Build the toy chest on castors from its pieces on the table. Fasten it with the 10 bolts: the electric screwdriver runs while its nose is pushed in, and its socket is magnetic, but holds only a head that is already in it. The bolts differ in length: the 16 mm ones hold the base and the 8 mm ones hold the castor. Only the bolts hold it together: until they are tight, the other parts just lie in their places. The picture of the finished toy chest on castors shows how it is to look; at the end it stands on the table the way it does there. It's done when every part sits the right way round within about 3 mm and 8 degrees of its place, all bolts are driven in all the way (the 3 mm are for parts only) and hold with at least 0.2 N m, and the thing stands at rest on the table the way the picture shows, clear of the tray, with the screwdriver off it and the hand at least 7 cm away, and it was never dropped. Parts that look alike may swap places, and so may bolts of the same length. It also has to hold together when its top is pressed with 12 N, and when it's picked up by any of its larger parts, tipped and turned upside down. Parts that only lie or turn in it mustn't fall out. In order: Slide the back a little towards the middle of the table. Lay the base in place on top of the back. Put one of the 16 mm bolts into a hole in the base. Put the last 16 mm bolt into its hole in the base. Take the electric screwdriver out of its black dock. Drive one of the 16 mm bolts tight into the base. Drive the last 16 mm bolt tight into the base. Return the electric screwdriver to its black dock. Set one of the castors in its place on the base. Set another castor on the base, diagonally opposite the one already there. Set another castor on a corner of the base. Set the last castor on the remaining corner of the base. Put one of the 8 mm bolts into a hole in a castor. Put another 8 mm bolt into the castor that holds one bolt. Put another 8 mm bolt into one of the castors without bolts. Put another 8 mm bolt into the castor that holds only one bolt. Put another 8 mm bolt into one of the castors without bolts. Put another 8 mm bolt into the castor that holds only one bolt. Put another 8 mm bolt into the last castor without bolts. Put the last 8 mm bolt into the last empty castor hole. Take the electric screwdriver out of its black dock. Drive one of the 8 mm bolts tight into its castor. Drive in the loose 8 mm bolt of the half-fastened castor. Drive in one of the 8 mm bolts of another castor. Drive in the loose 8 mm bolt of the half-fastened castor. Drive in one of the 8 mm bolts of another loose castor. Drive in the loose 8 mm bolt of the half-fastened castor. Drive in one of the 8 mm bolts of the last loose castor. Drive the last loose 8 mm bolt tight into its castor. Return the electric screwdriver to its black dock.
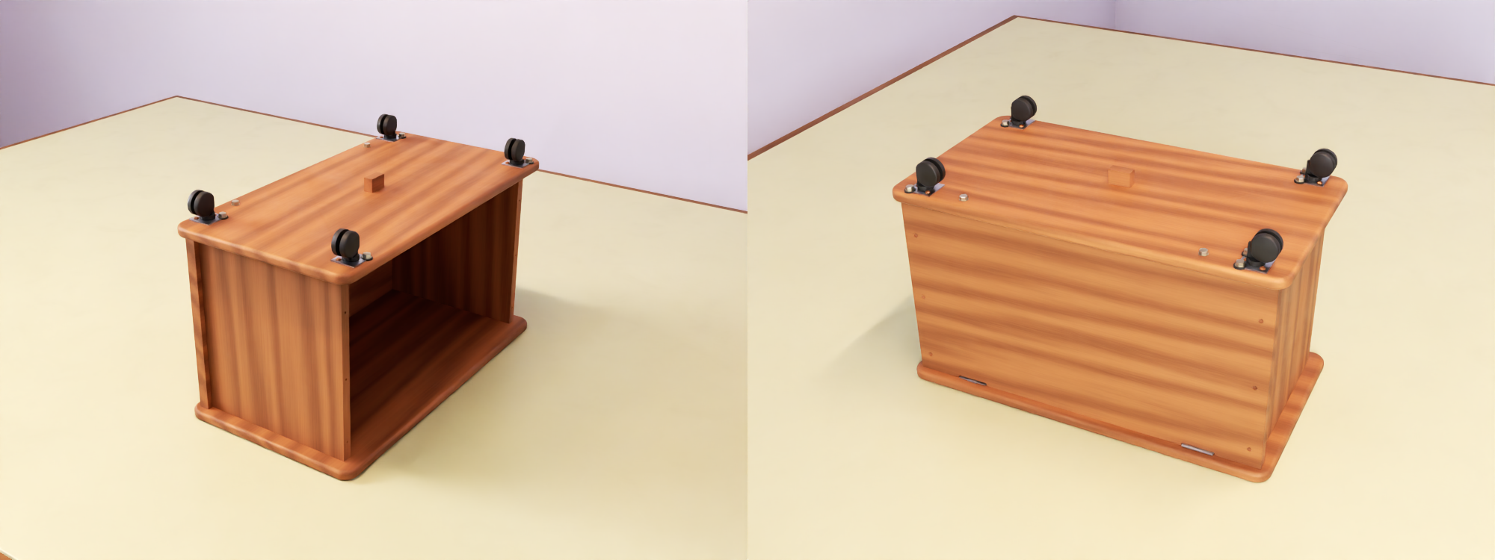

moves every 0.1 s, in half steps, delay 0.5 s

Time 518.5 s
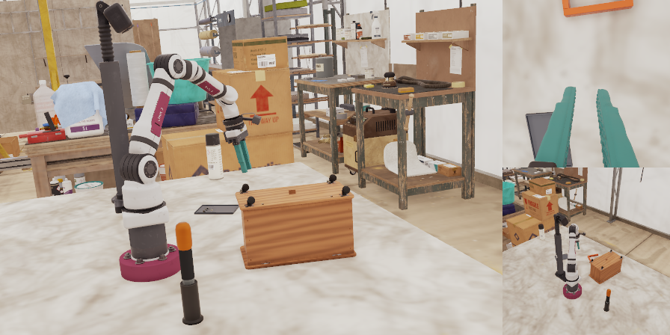C513 R488609707517598504455512411022

R440570565497448499500
R446570560499452498500
R452568554499456498500
R460560544499464498500
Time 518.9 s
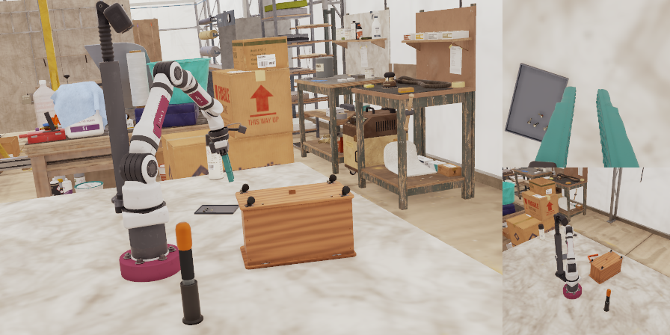C513 R473621723516599506501506400022

R467550534500472500500
R478538522500480500500
R487526513
R494516506503496501500
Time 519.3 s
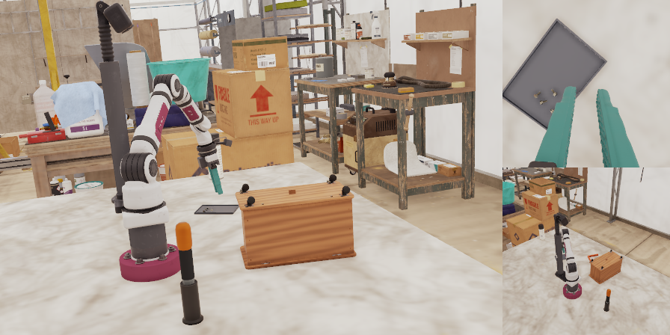C513 R461635736515599508537502407022

hold
hold
hold
hold
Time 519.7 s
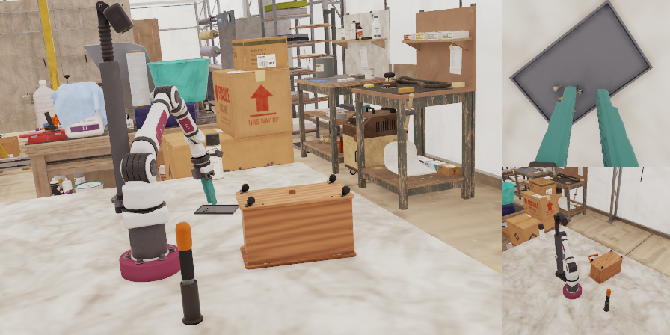C513 R454645743514599509556500417022

hold
hold
hold
hold
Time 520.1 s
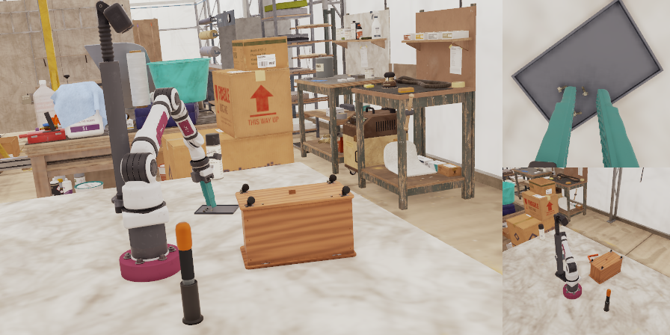C513 R453647743513599510557501418022

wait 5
R500500500500500500503
R500502500
R500504500500500500495
R500506500
R500508500500498500489
R500510500
R500510500
R500510500
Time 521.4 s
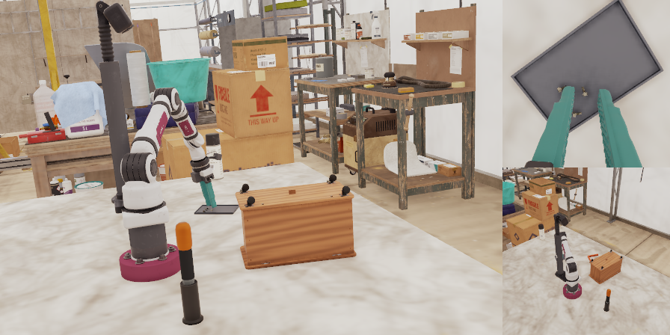C513 R453648743513599510557501418025

R500510500
R500510500
R499508503500500500503
hold
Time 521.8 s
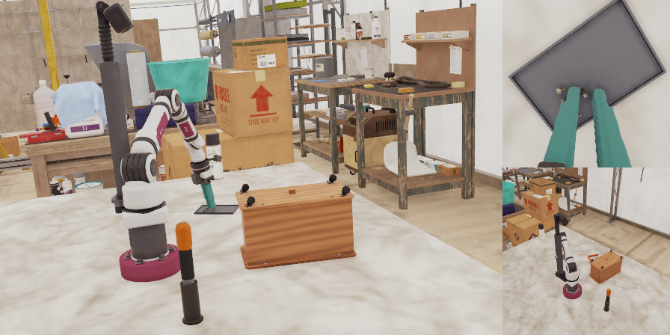C513 R453649743513599510558501418014

R500502500
R500502500500500500485
hold
hold
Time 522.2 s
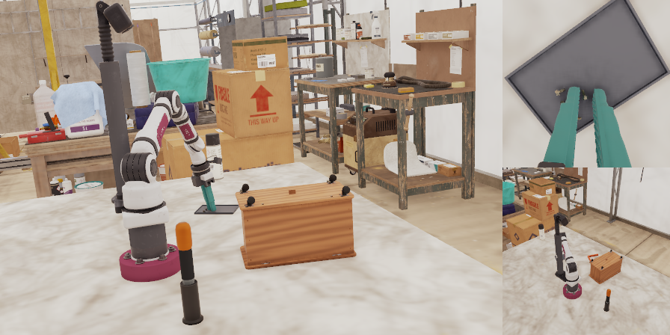C513 R453652743513599510558501418014

hold
hold
hold
hold
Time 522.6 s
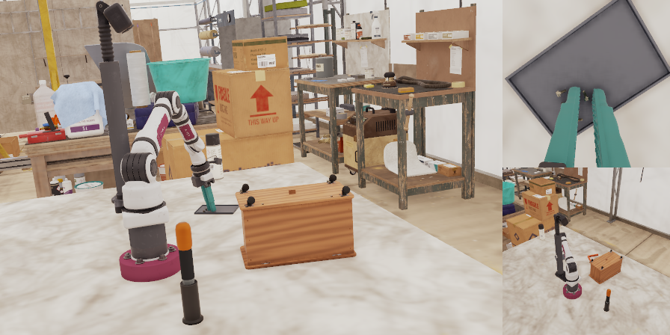C513 R453652744513599510558501418007

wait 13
R502500499
R501496497
R501490497
R499482496
R495474486
R488466472
R483464456498504501500
R479466440498510501500
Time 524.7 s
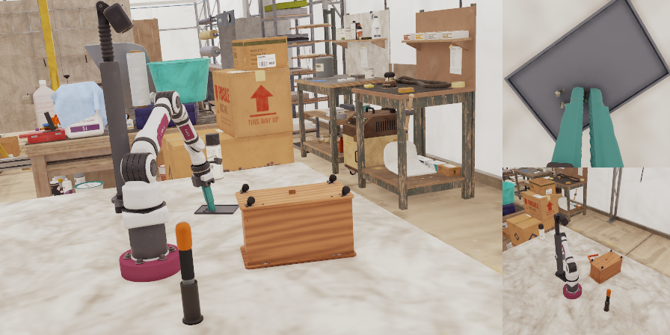C513 R453652744513599510558501418006

R473474424497516499500
R469484415497522499500
R469500410497528502500
R470516412497534502500
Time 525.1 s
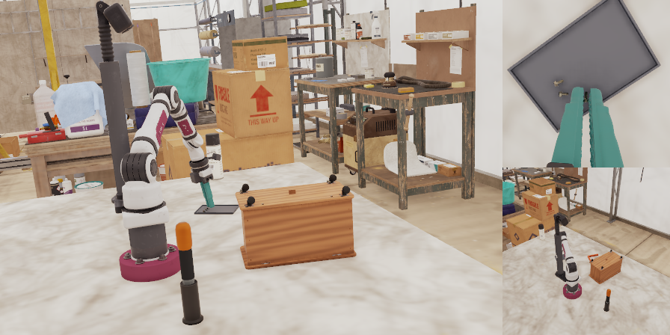C513 R452646741513599511558501418006

R473528424498532501500
R476536439497526499500
R481538455497520499500
R488534472498514501500
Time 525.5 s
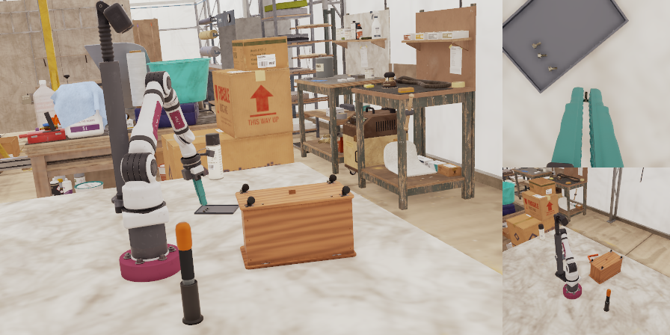C513 R447641726514598510549502413006

R494528484
R498520494
R499512498
R500508500
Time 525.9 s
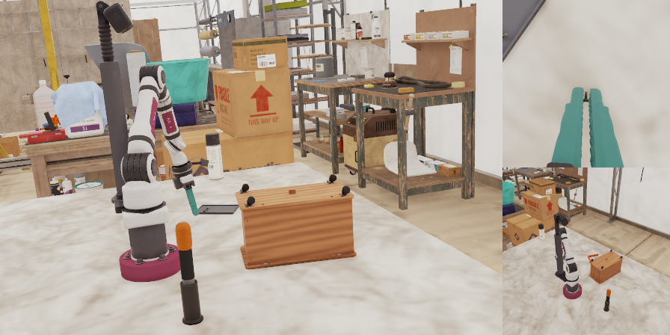C513 R442645712515599507532502405006

R500504500500500500515
R500502500500500500507
R500500500
hold
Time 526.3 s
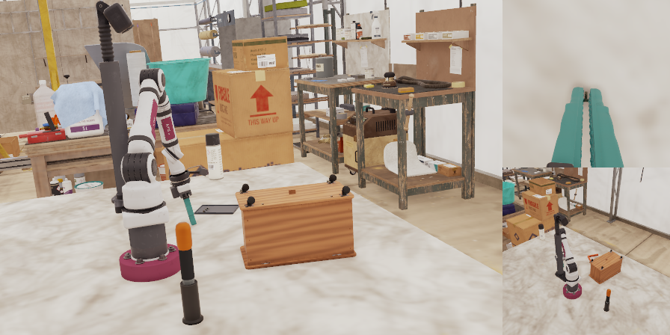C513 R440651707515599505524501403006

hold
hold
hold
hold
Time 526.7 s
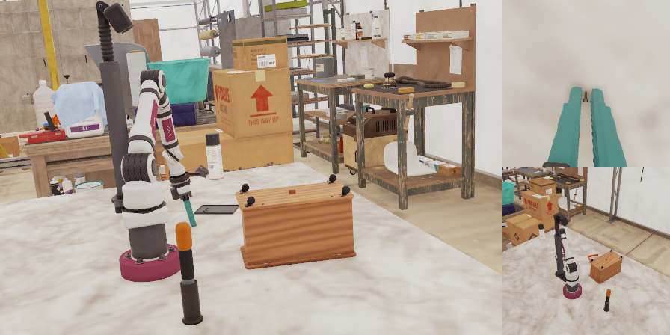C513 R440653706515599505524501403017

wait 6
R500500500500500500505
R500498500
R500494500502500499504
R502492499502500496500
R502490499500500493500
R502490499502500489503
R503492501503500483500
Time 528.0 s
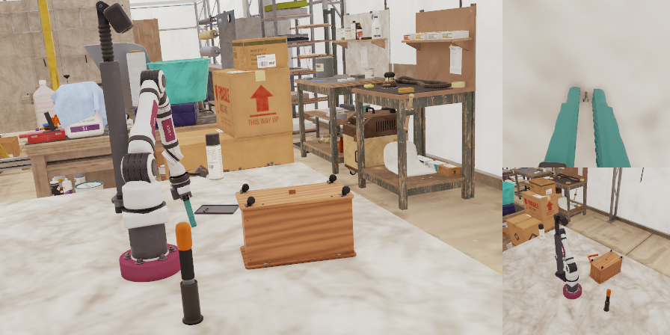C513 R440653707515599505524501403013

R503494501506500477500
R504496499507500471500
R506494501510500464500
R506494501511500459500
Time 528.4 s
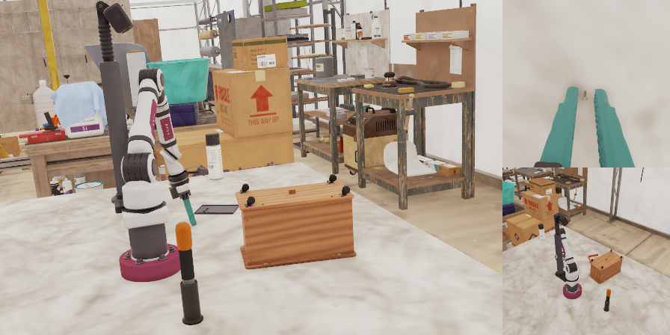C513 R440651706518598505524501403017

R504494502514500452500
R501492504515500447505
R498490504515498444500
R496492501515498444500
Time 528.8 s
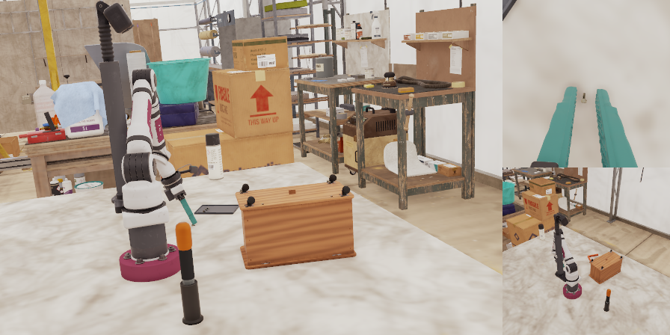C513 R441649707535593510524501403020

R493496497514500449497
R491500497513500458500
R491506497509500467500
R492508496506500477500
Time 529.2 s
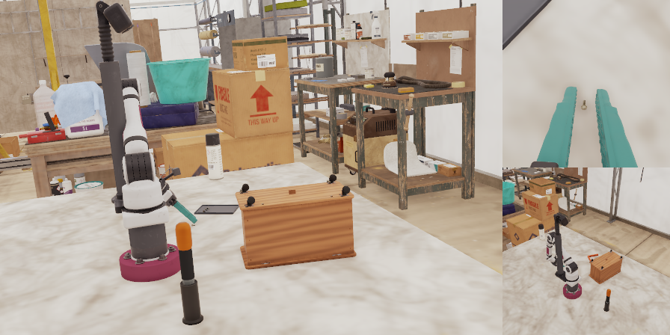C513 R442648707565574518525502403025

R494510499
R497508499499500496500
R500506500
R500502500
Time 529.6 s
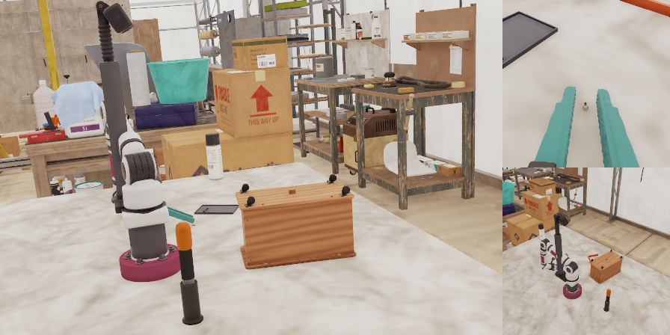C513 R440647707585546525526503404022

hold
hold
hold
hold
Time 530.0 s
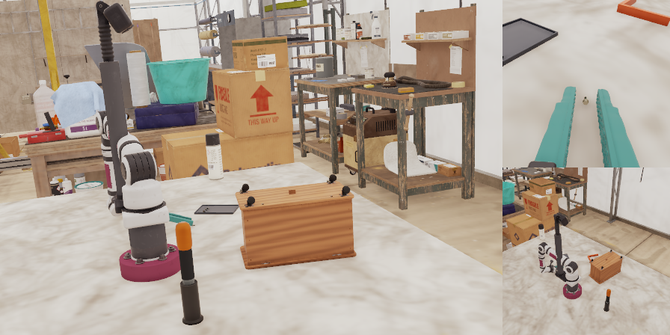C513 R440649707589539525526502404022

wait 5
R500500500500498500496
hold
R500502500500498500496
R503504501
R503506501500498500500
R506506501
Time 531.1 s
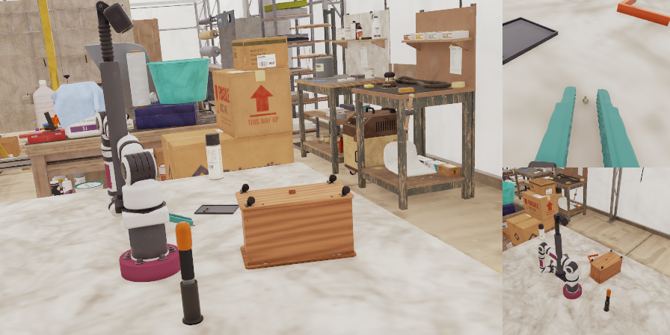C513 R440649707589539525526502404022

R506506501
hold
R502504499500498500503
hold
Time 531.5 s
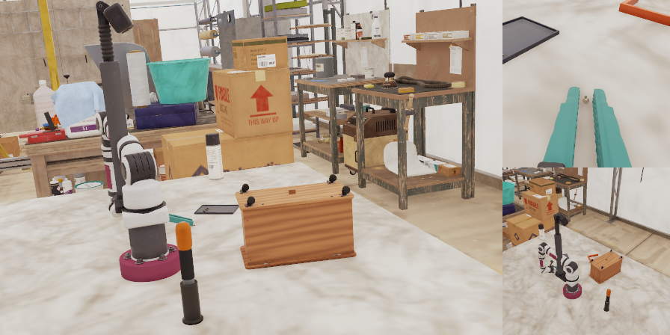C513 R440649707588539526528502404014

R503502501500500500500
R501502502500500500495
hold
hold
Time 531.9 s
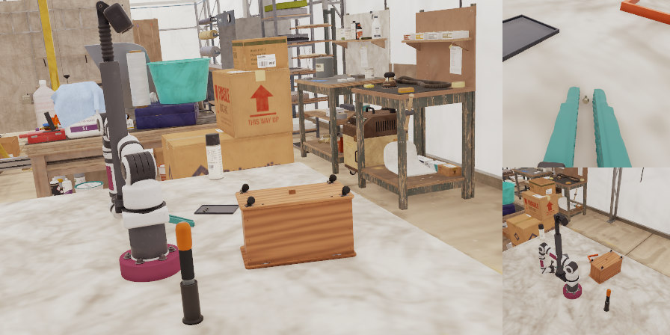C513 R441650707588539527528502404014

hold
hold
hold
hold
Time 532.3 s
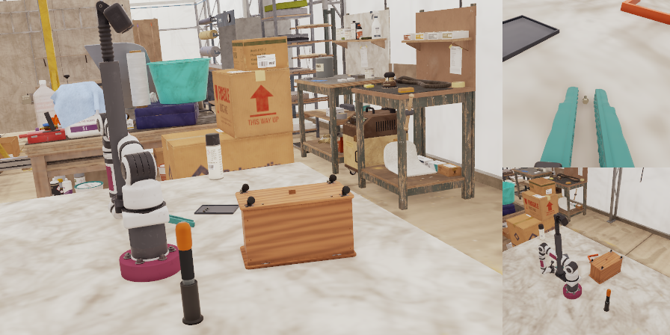C513 R441650707588538528529502404016

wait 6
R501500497
hold
hold
hold
R500500500500500500503
hold
R500500500500500500489
hold
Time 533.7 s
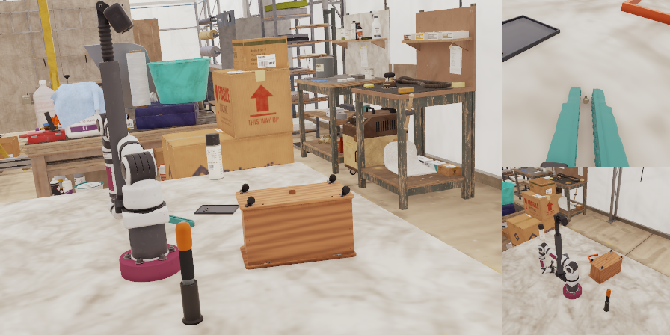C513 R441650707588539528529502404011

hold
hold
hold
hold
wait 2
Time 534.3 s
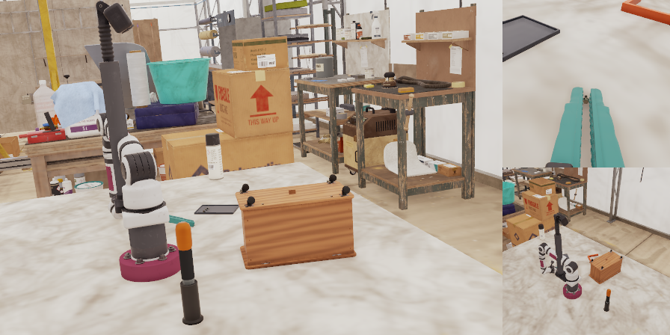C513 R441650707588539528529502404006

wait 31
R500496500
R500492500
R502486499501502502500
R507476500501506502500
R518462502504512502500
R529450504509520503500
R541438504513530505500
R552430501516538506500
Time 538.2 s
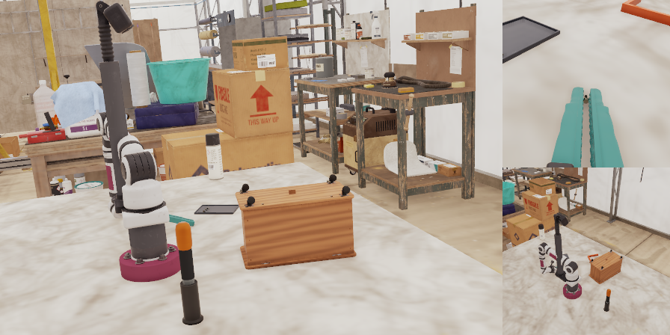C513 R441649707588539528529502404006

R562424499522546507500
R572424495524552508500
R577426489526554507500
R579428485525556505500
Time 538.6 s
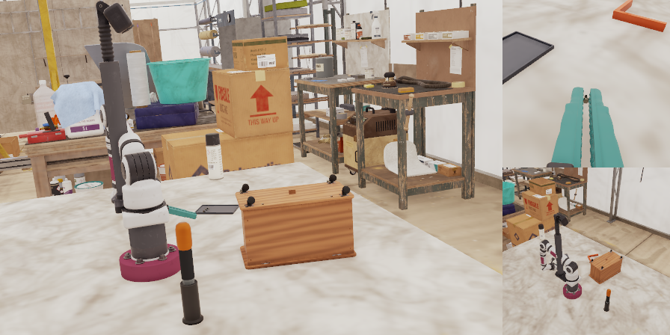C513 R444642707589540522521506402006

R578432479527558504500
R574436474527558504500
R573440468527558501500
R571446462529558500500
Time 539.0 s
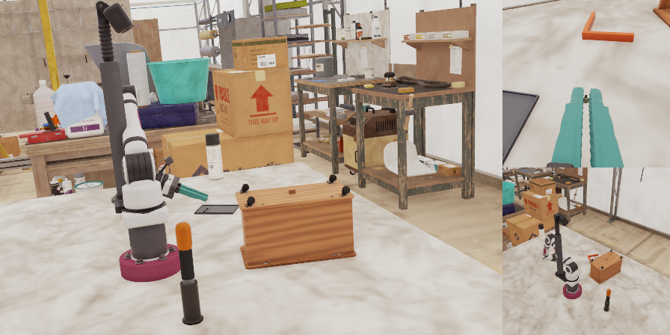C513 R456627707589545500489520403006

R568454454528558498500
R564458448528558498500
R560462443528558498500
R558466439528558498500
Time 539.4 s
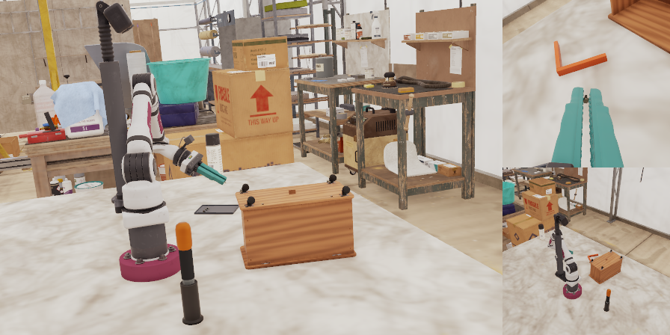C513 R472613703581552473451536420006

R553470435527560497500
R548474432525560495500
R544478429526558492500
R539480425526558492500
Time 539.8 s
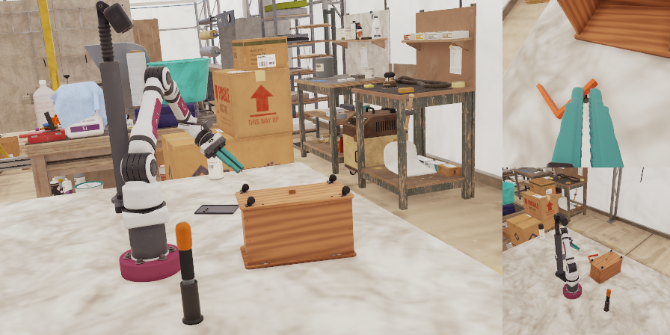C513 R486603693565560454424548455006

R532482426526558492500
R526484424525560490500
R521488423524560489500
R515490422524560489500
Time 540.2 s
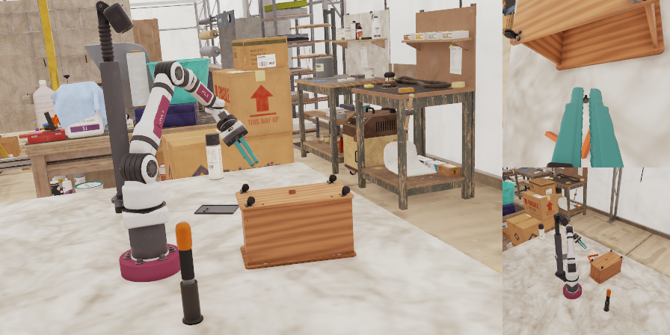C513 R497597680544570444416554500006

R509494420525558488500
R501500420525558488500
R494502420523558487500
R488504421523560487500
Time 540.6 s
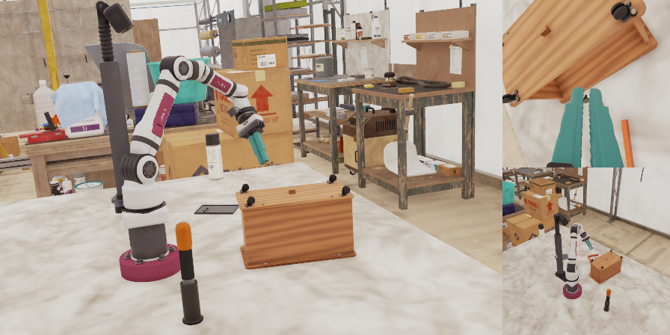C513 R504594665525579445428553544006

R483504425522560485500
R477506426522560485500
R471508428520558484500
R466510431521558481500
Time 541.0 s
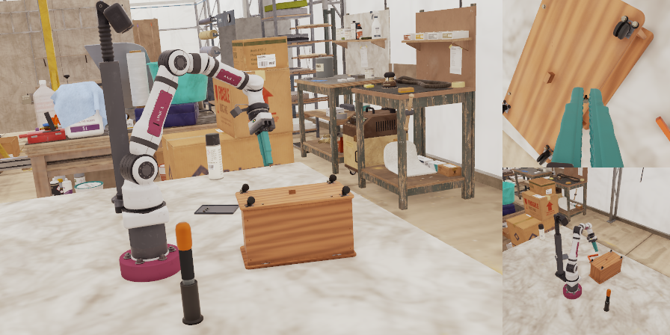C513 R506592651512587452454548575006

R459510436519558482500
R453512438519556482500
R455516444516550484500
R459522457513544487500
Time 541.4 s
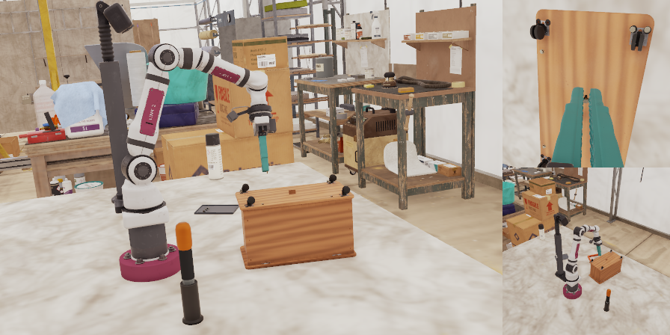C513 R503593633503594467499533594006

R468524471510534491500
R478524481507522493500
R488520489503512498500
R496516493
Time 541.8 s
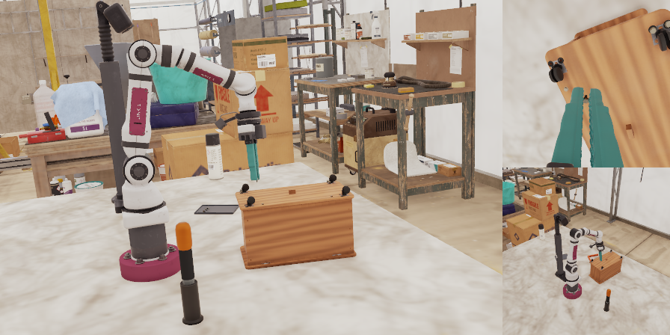C513 R495596619505598481540516590006

hold
R500504500
hold
hold
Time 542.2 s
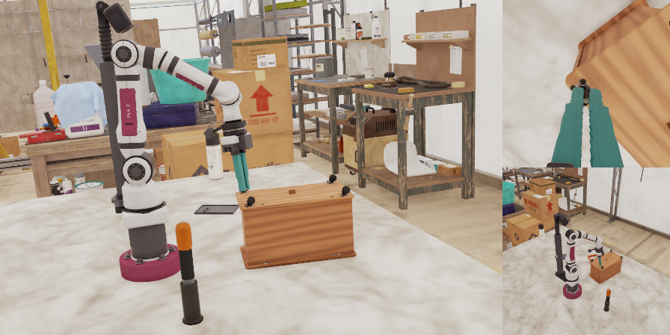C513 R488600613509599488562504578006

hold
hold
hold
hold
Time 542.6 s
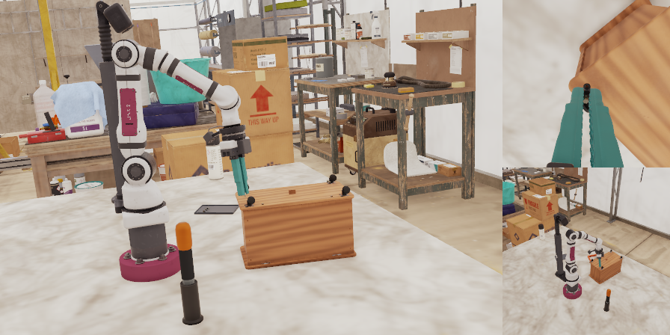C513 R488602612509599488564504577006

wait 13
R500502500
R500504500
R502508499499500498500
R502512499
R500514500
R500514500
R500512500
R500510500
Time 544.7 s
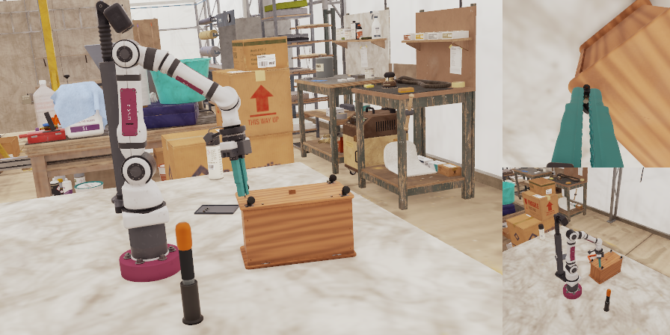C513 R488603612509599488564504577006

R500508500
R500508500
hold
R500502500
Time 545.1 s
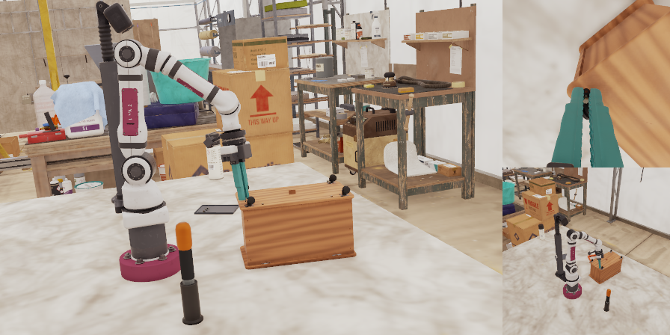C513 R488606612510599487564504577006

R500502500
hold
hold
hold
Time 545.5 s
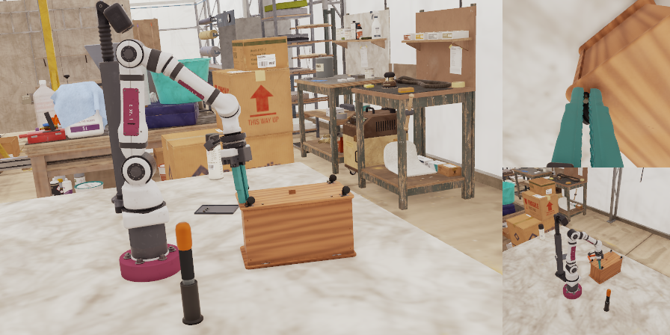C513 R488607612510599487564504577006

hold
hold
hold
hold
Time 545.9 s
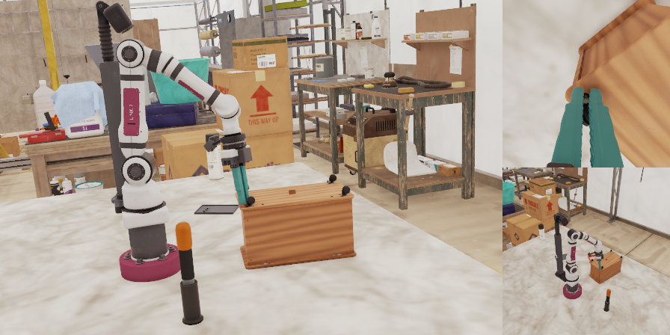C513 R488608612510599487564504577006

hold
R500502500
hold
R498502501
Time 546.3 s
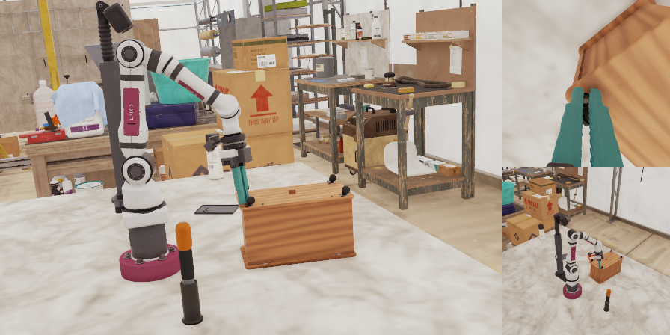C513 R488608612510599487564504577006

R498502501
R500502500
R500502500
R500502500
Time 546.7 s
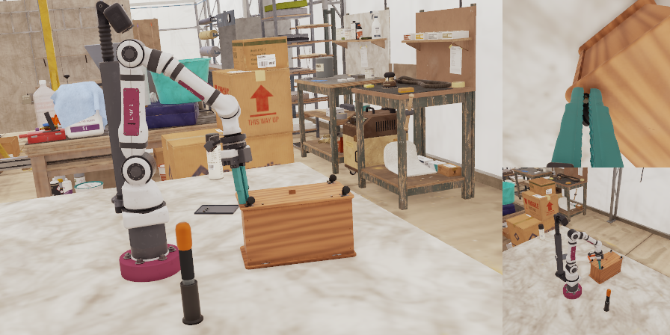C513 R488608612510599487564504577006

hold
hold
hold
hold
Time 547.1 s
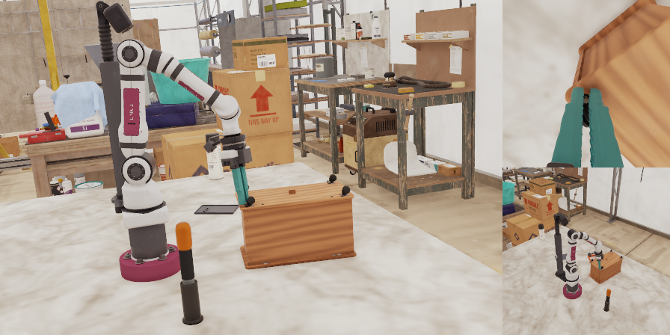C513 R488608612510599487564504577006

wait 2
R500502500
R500502500500500500515
R500500500500500500509
hold
R500502500
